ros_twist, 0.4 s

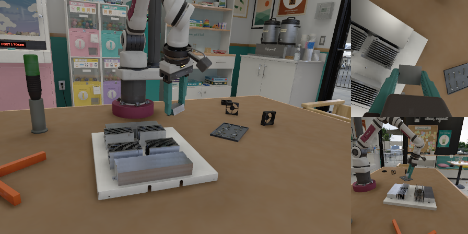R 366 12 124, -29 15 -95, -29 93 24, 40. Camera 949 -277 298, -85 43 -30, 43 90 5

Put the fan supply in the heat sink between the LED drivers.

twist: {linear: {x: 0.058, y: -0.192, z: -0.040}, angular: {x: -0.42, y: 0.18, z: -0.65}}
gripper: {position: 0.001}
